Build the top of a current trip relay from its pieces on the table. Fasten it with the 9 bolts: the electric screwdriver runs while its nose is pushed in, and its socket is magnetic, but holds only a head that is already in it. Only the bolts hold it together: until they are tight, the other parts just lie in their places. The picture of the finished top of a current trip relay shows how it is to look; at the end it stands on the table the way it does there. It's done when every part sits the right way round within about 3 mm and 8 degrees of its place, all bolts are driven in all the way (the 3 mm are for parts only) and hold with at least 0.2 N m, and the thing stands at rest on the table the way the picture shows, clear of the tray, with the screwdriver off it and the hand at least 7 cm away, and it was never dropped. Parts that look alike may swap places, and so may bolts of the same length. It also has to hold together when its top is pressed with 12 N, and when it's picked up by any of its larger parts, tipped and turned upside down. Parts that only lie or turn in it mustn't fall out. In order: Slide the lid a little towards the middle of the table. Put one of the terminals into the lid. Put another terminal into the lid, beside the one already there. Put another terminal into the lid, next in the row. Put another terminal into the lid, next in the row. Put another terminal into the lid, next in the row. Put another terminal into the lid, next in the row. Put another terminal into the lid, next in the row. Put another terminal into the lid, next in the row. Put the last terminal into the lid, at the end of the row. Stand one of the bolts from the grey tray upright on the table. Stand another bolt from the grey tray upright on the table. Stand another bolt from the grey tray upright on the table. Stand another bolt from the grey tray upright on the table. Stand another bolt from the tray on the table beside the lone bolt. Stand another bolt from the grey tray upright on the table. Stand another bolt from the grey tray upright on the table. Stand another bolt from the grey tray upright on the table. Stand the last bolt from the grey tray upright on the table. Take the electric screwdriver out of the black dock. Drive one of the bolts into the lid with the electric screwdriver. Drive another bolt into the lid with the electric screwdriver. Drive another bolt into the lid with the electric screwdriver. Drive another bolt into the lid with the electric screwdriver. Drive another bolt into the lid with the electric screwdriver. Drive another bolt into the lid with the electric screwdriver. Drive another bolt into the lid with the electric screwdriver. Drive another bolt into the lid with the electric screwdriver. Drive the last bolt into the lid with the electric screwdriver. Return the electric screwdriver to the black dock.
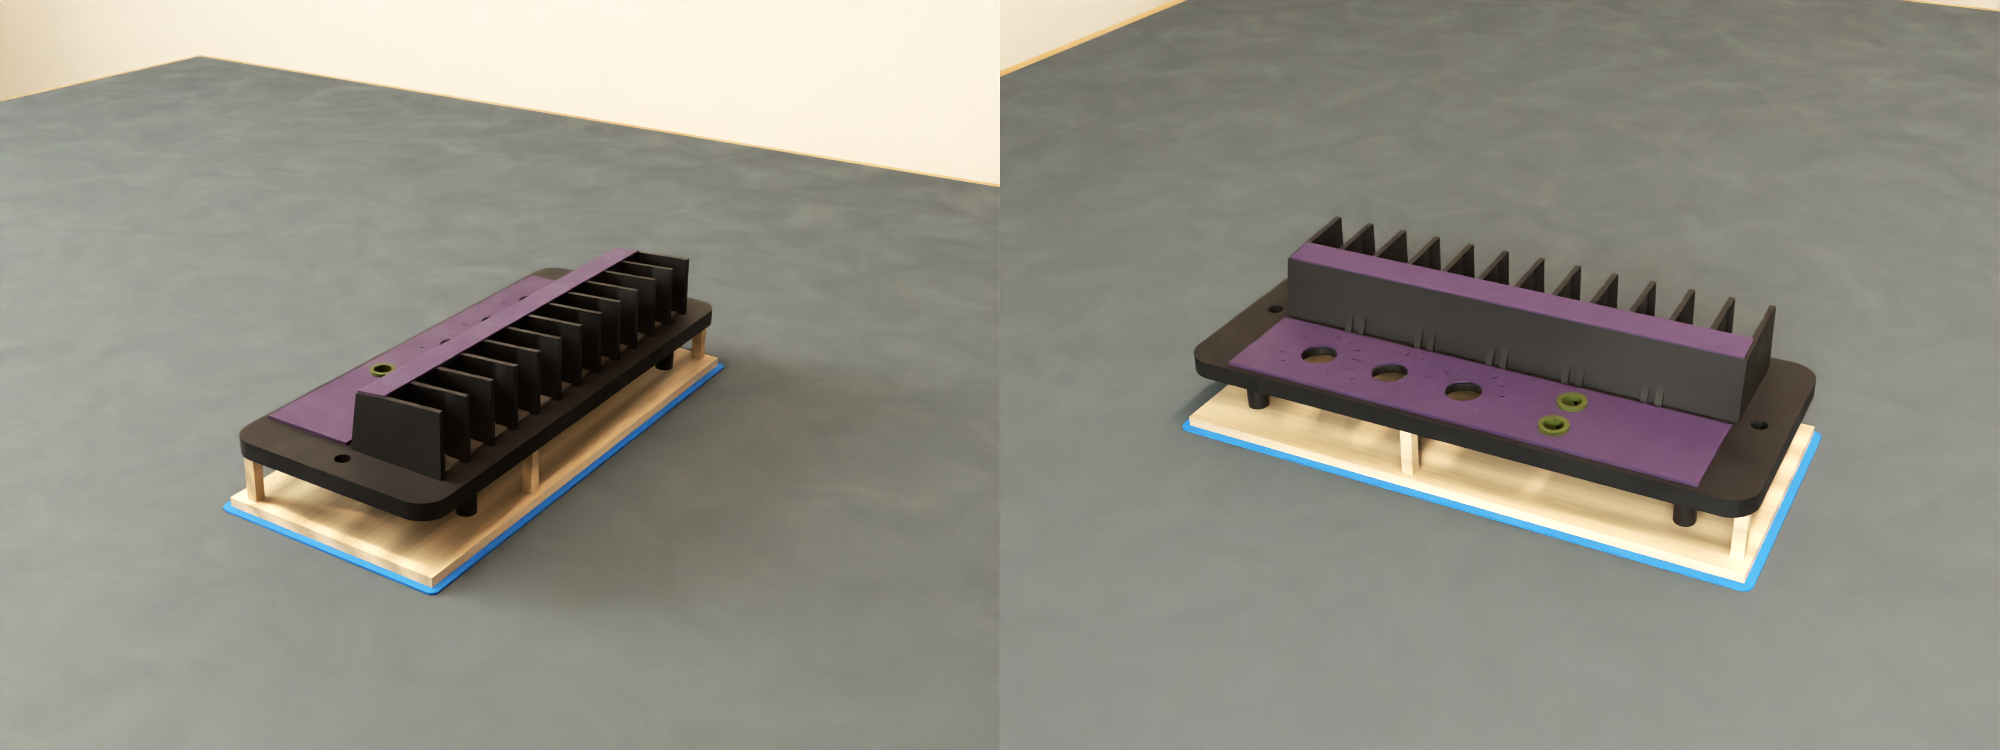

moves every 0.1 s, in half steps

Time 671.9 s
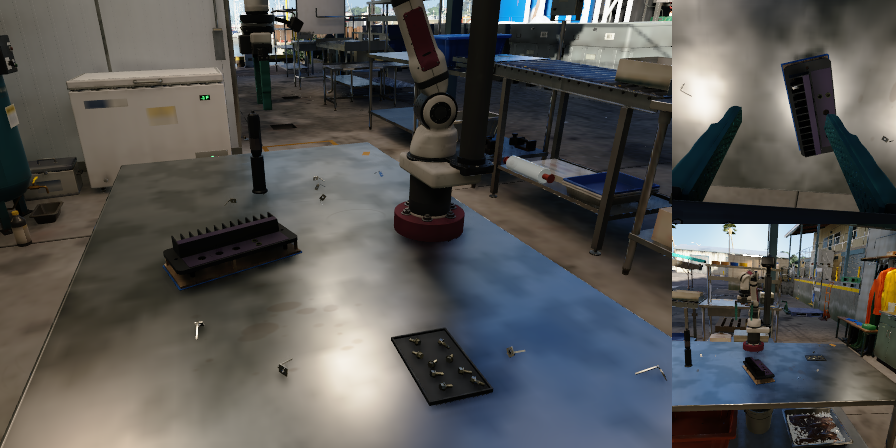C523 R459541509500600500528500404080

hold
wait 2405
R500500500500500500484
R498504498
R496512494500498500500
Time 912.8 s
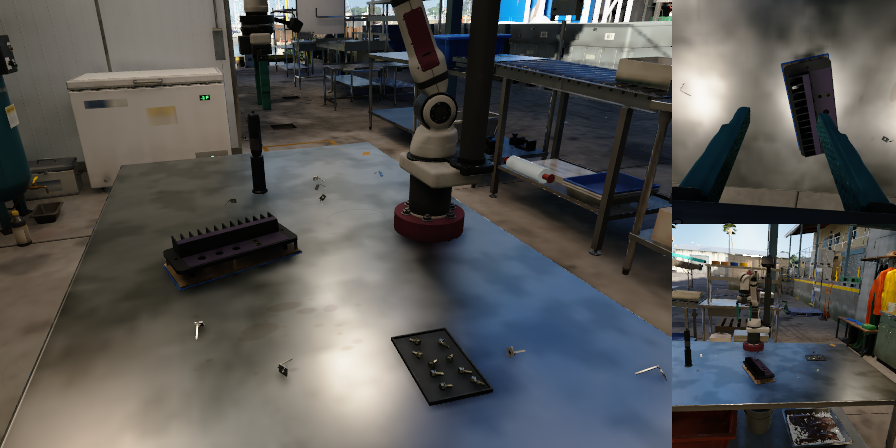C523 R458541509500600500528500404064

R492522488500496500500
R485530483500494500500
R479542479500492500500
R475556475500490500500
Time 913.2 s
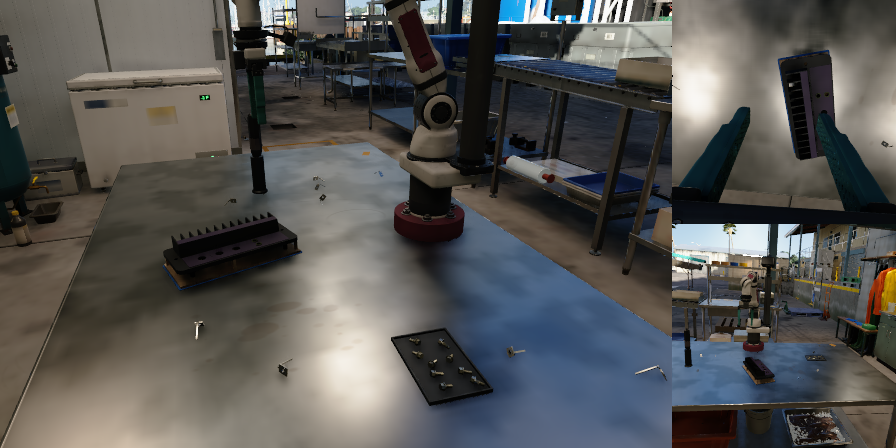C523 R455549505501600500533500405064

R471568469500488500500
R467578465500486500500
R462584461500484502500
R460584457500484502500
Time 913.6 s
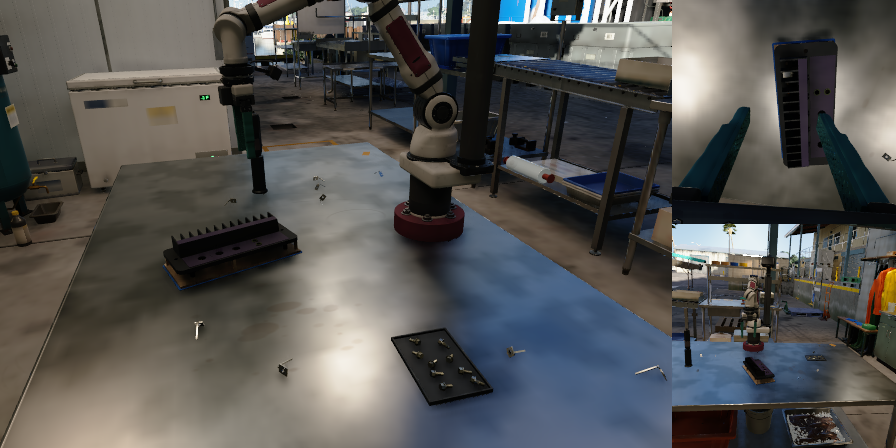C523 R448566497501600501543500409064

R460584457498486502500
R460582457498486502500
R462574461498488504500
R469566465498488504500
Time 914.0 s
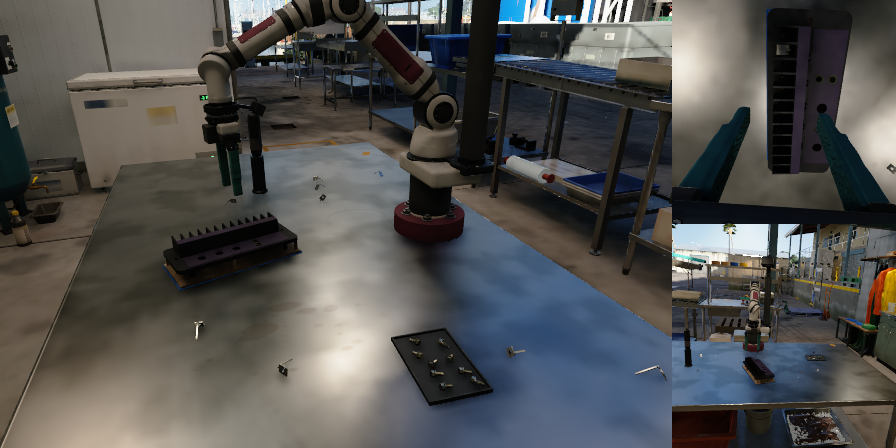C523 R440583489501600501551500414064

R477558473498490502500
R483550479498494502500
R487538486498496502500
R492530492
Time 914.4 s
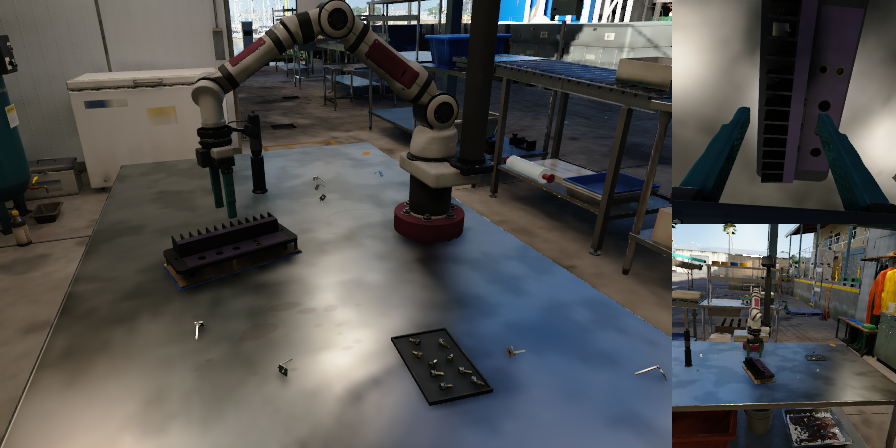C523 R437593485501600500555500416064

R496524494
R500520496
R500516498
R498510500
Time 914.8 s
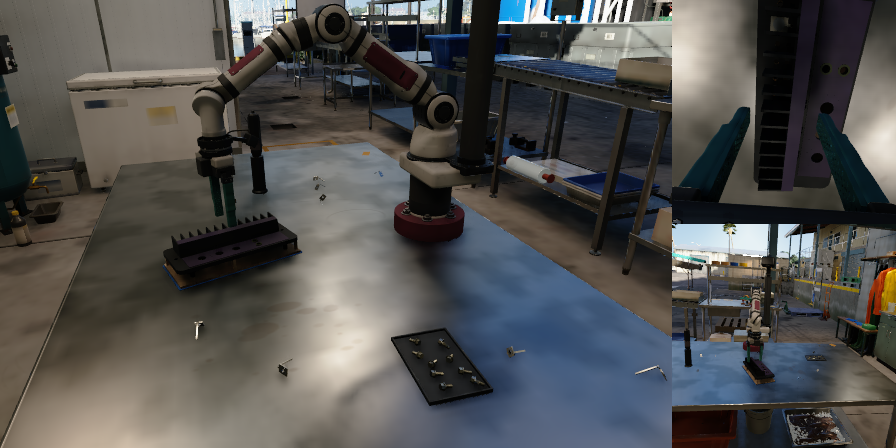C523 R437597484501600500555500416064

R498506500
R500502500
hold
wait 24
R500502500
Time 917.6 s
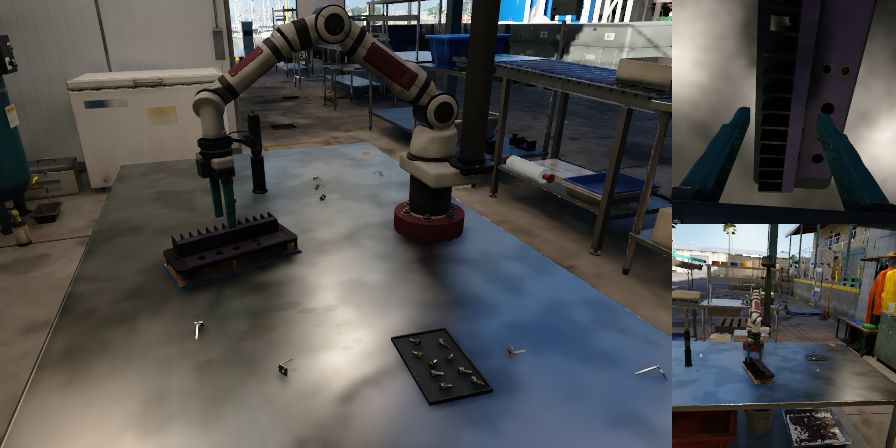C523 R436598484500600500555500416064

R500506500
R500508500
R500510500
R500512502
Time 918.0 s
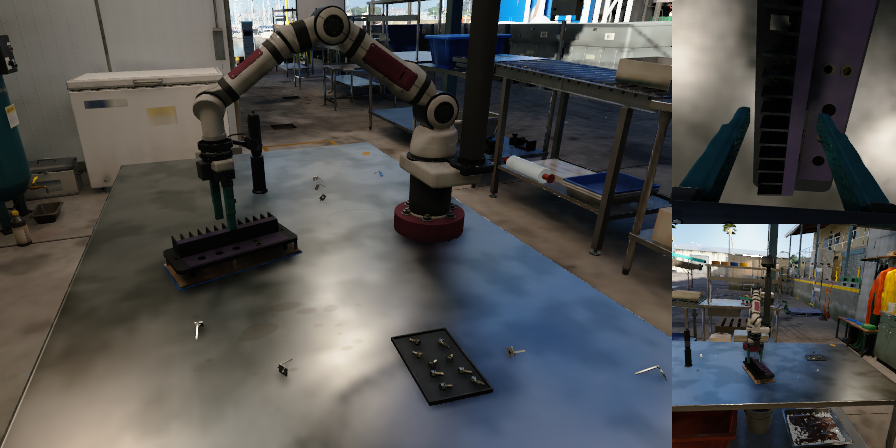C523 R436599484500600500555500416064

R500514502500500502500
R500516502
R500516500
R500514500
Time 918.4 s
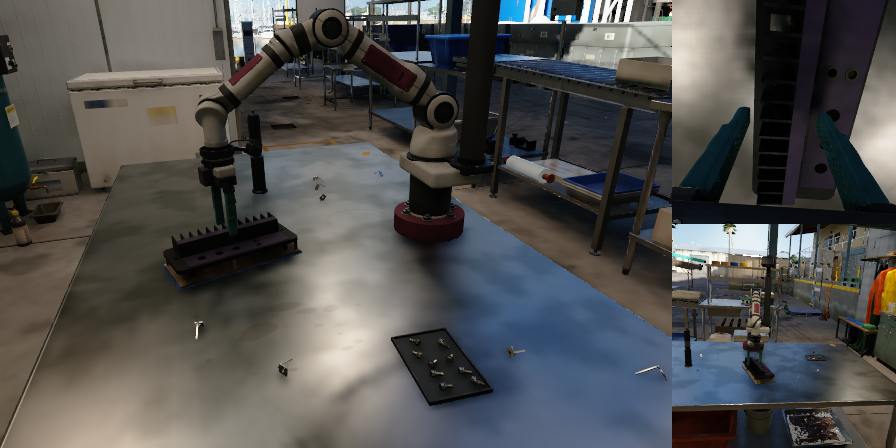C523 R436603485500600500555500416064

R502512500
R502512500
R500510500
R500508500
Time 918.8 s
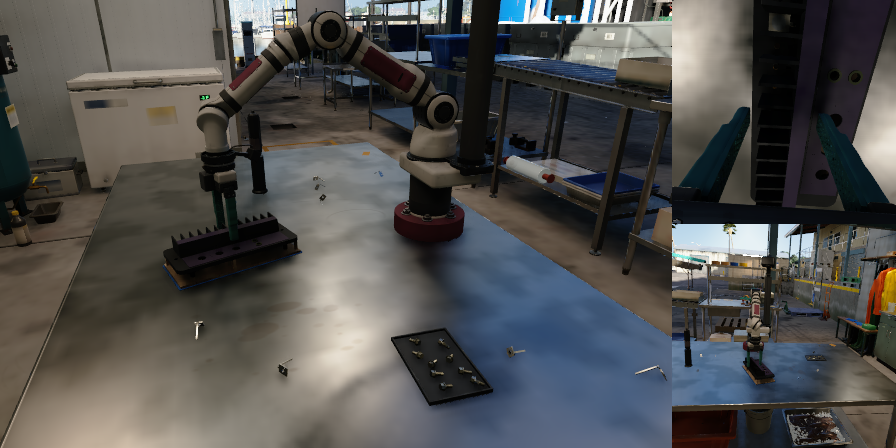C523 R437605485500600500555500416064

R500506500
R498504500
R498502500
hold
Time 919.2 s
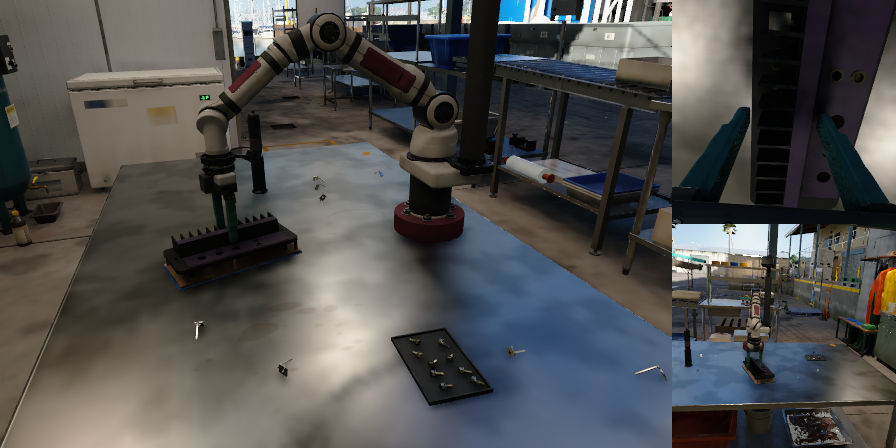C523 R436606485500600500555500416064

hold
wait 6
R500500500500498500460
R500500500500498500460
R500500500500500500460
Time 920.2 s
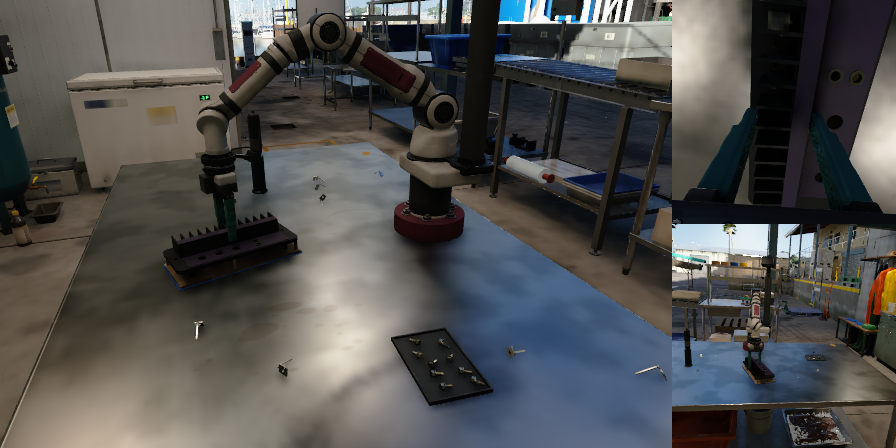C523 R437606484500600500555500417049

R498500502500500500460
R498500502500500500490
R498500502500500500490
R498500502500500500490
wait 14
R500498502
R500496502
R500494502
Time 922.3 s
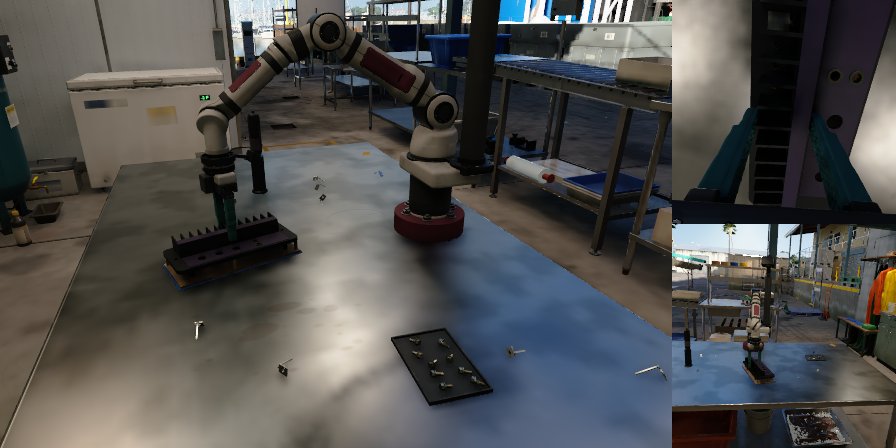C523 R437606484500600499555500417048

R502494502
R506494504
R514496505500500500500
R524498507
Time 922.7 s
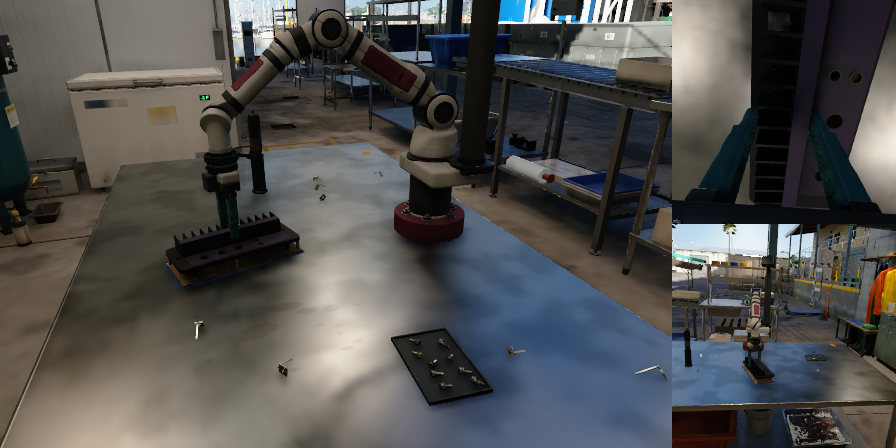C523 R438606485499600499555500416048

R526496509
R522496509
R518496505
R512498504
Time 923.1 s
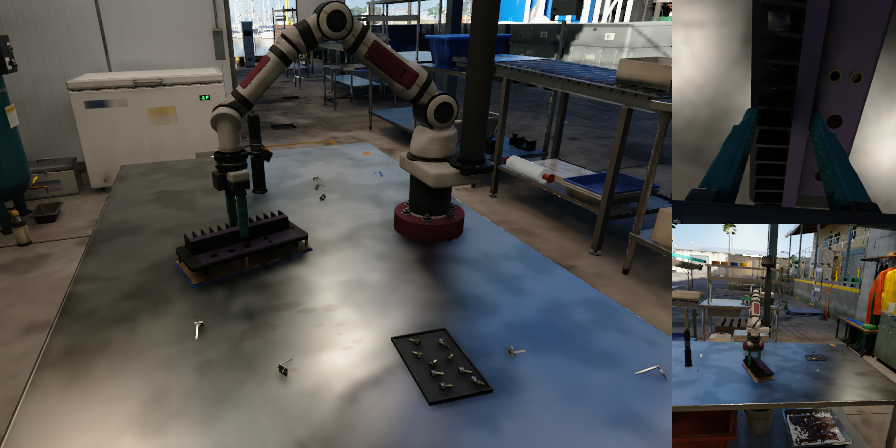C523 R443605487499600500555500417048

R508500502
R504502502
hold
R500502500
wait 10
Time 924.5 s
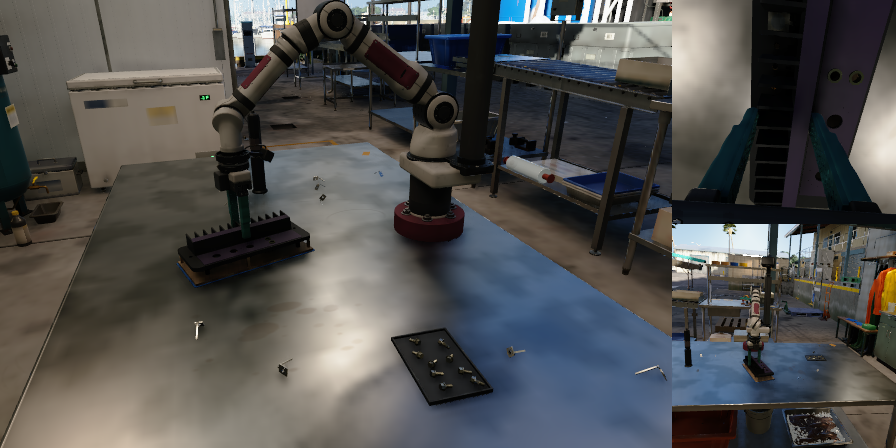C523 R444606487500600499555500417048

R500502500500500500516
hold
hold
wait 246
R500498500
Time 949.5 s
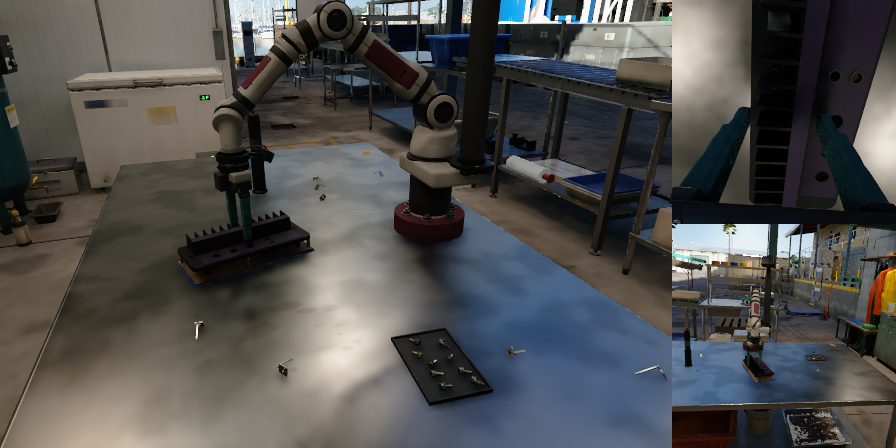C523 R444606487500600499555500417064

R500492500
R500482500
R500470500
R498462510502502500460
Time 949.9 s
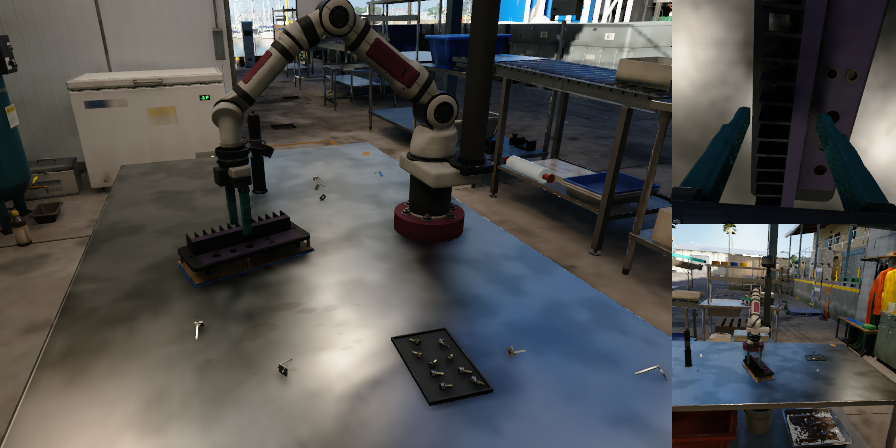C523 R444602487499600499555500417064

R491460526502506500460
R486468547502514500460
R481486569504520500500
R477500585506526500466
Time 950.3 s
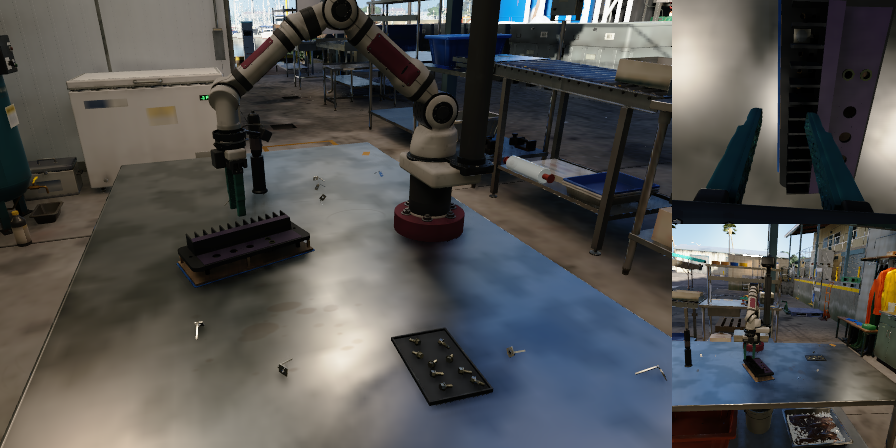C523 R441596497499600501547501412034

R476506595508528502500
R474506599508530502500
R472508599508530502500
R472510599508530502500
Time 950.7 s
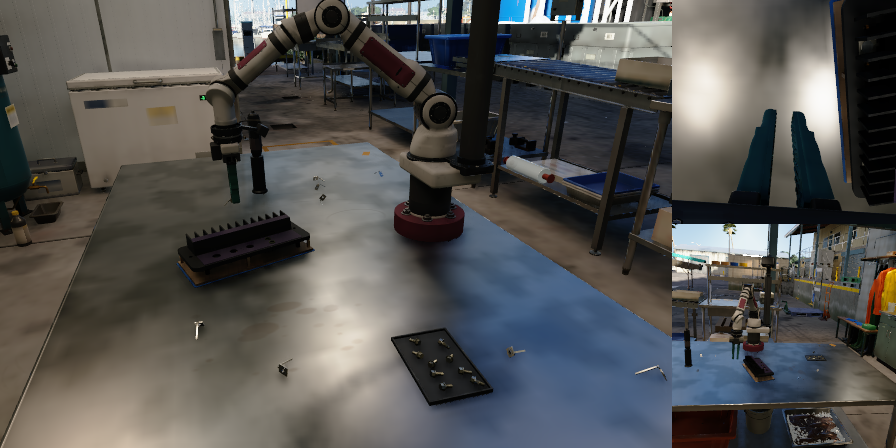C523 R435597517500600505527505404014

R472514601508530502500
R474516601508532502500
R472516599510532502500
R472516597510532502500
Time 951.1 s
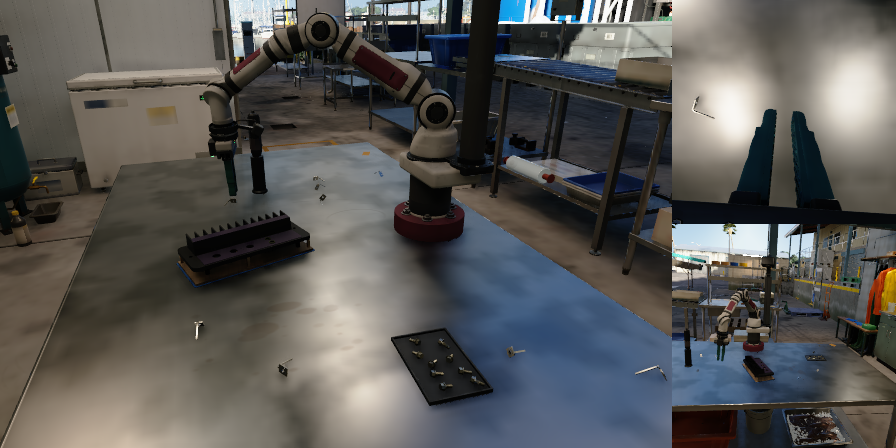C523 R429600538501599510504510401014

R474516597508532502500
R475514591508530502500
R477514581508526502500
R481514569508522502500
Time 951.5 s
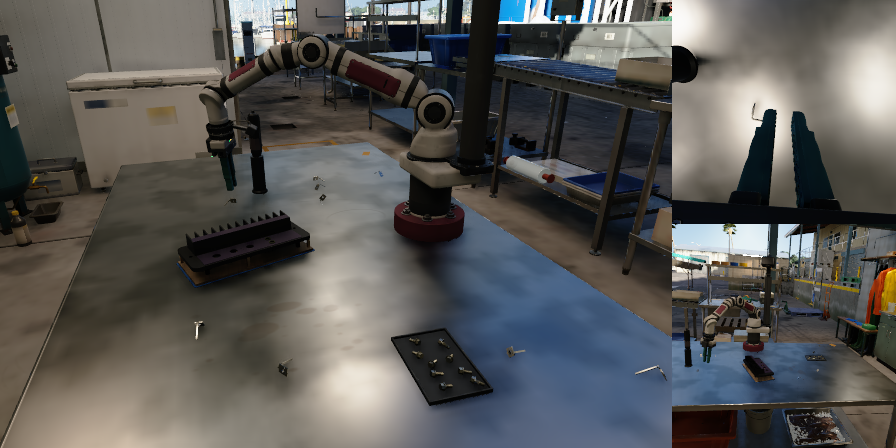C523 R425603556504599514484514402014

R484516555506518502500
R488518541504512502500
R493522528504508502500
R495522518502506502500
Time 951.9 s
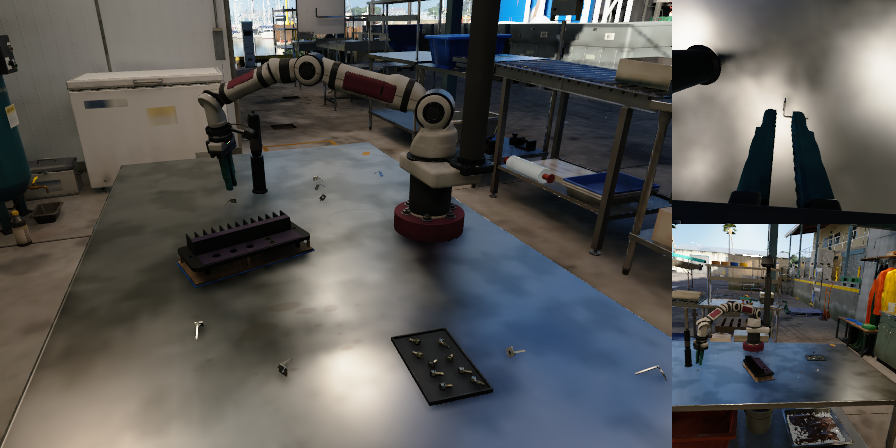C523 R422607567505598517472518406014

R496522508
R496518502
R498512500
R500508500
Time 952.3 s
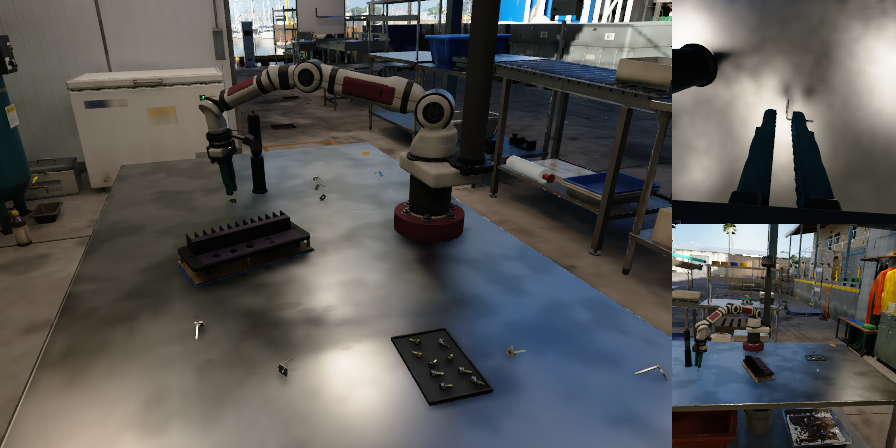C523 R421611568505598517471518406014

R500504500
hold
hold
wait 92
R500504500
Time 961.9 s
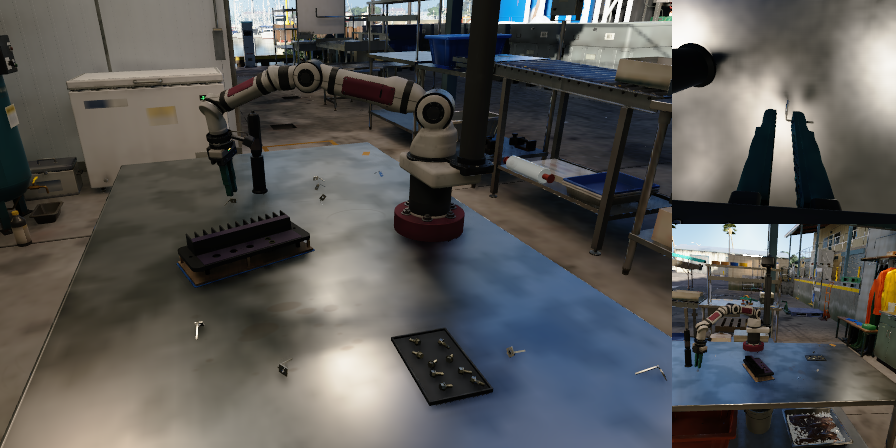C523 R421611568505598517471518406014

R500506500
R500510502
R500514502
R500514500
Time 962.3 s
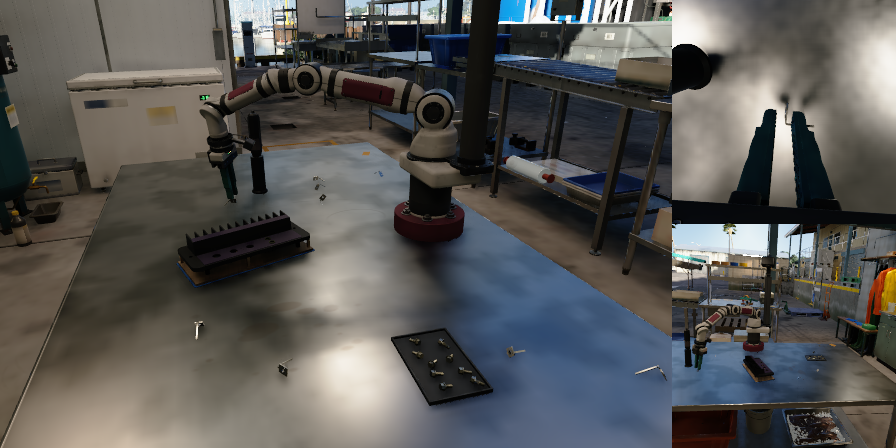C523 R421613568505598517471518406014

R500512500
R500512500
R500510500
R500508500
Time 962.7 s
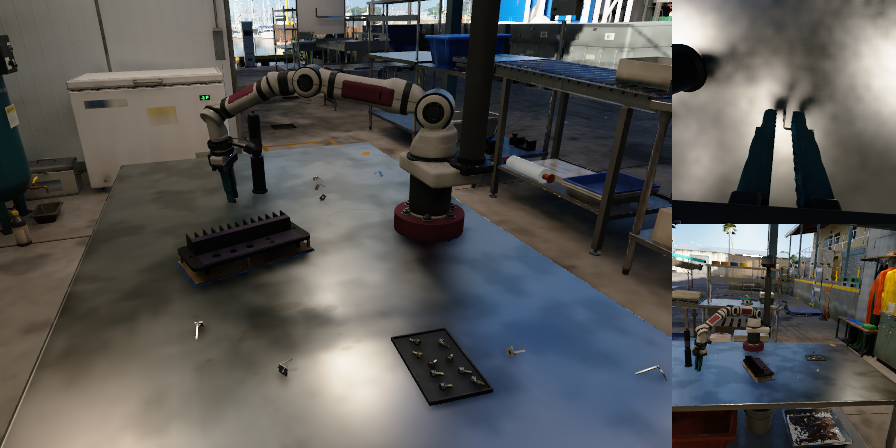C523 R421616568505598517471518406014

hold
hold
hold
R500500500
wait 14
R500500500500500500486
hold
hold
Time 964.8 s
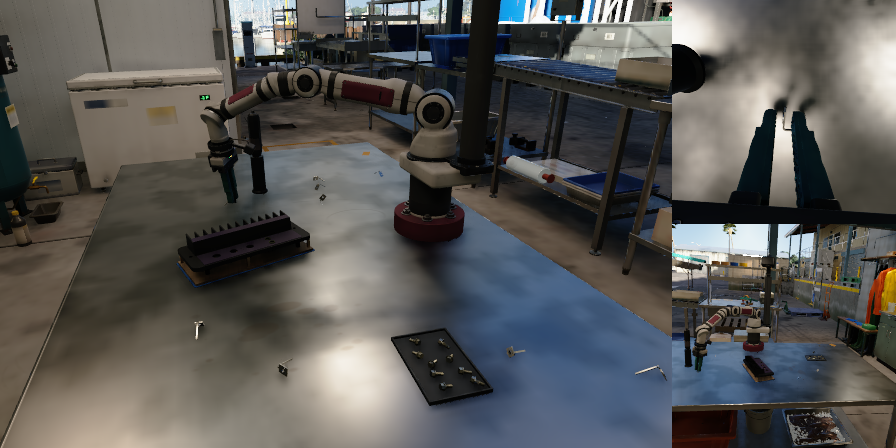C523 R421616568505598517471518406014

hold
hold
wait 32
R500496500
R500490500
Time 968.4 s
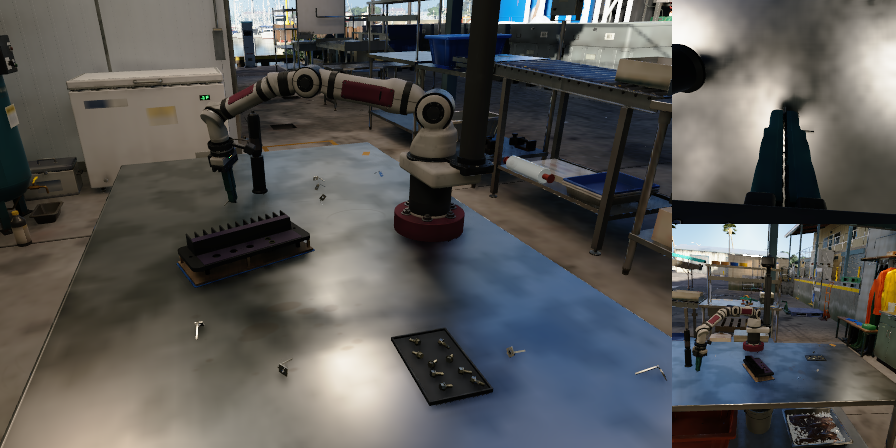C523 R421616568505598517471518406002

R506482498
R514472495502500498500
R532472489504500498500
R553482480504498498500
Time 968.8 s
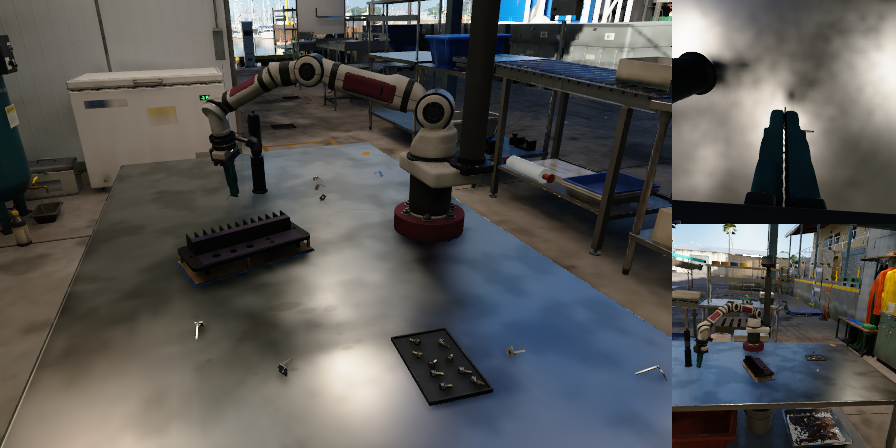C523 R425611567505598519471519406002

R575492471504498498500
R589496467504498496500
R595498464502498496500
R597500462500498496500
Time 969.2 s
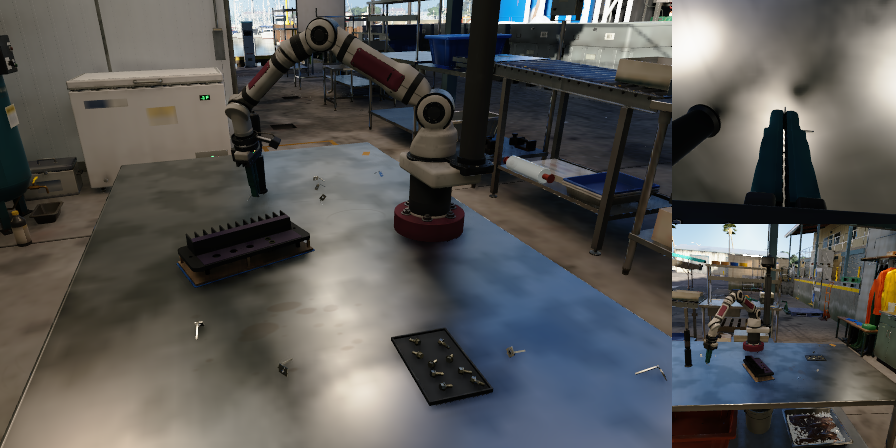C523 R439610561504598522473522406002

R595500462498496496500
R591500464
R581502467496498498500
R571504471
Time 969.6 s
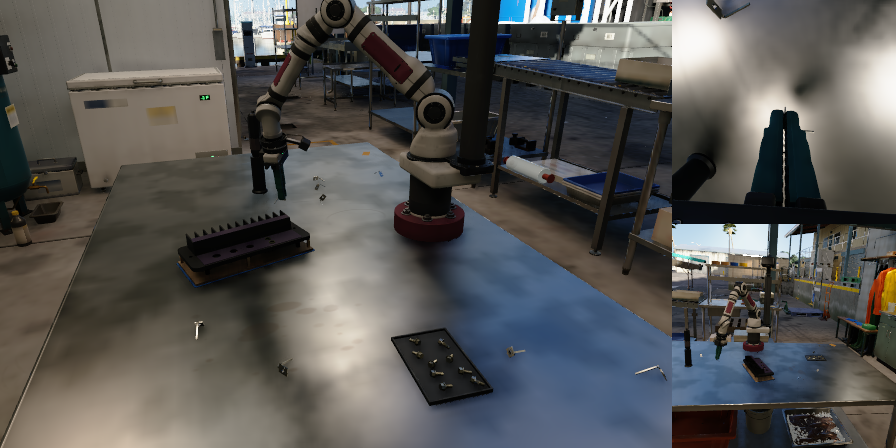C523 R461610553504598521476521405002

R559506476496500498500
R547506482494500498500
R536510489
R526512491
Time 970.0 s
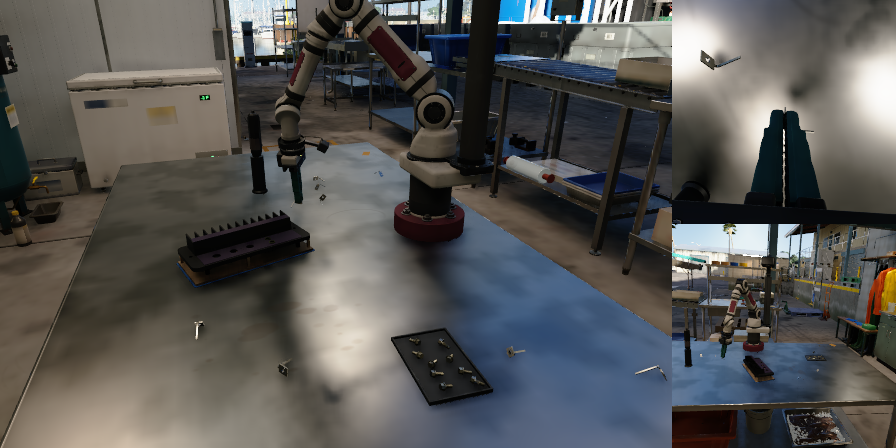C523 R471611549504598518476518405002

R516514493498500500500
R510516496
R506514498
R502512498
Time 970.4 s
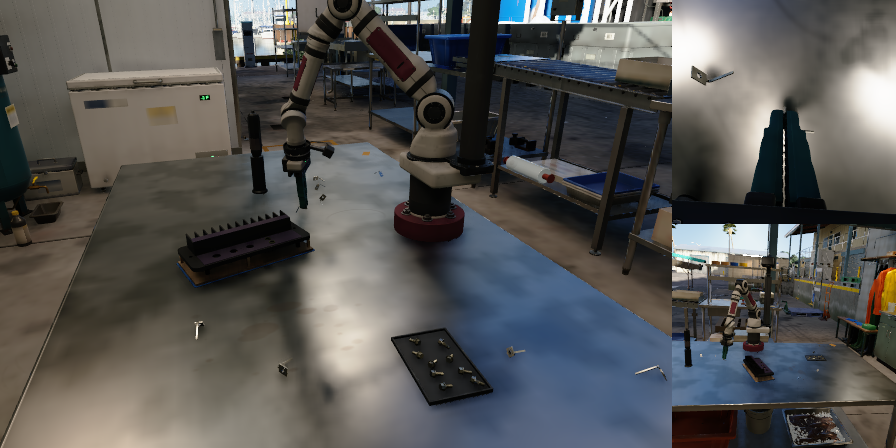C523 R474615548504598517476518404002

R500510498
hold
R500502500
R500502500
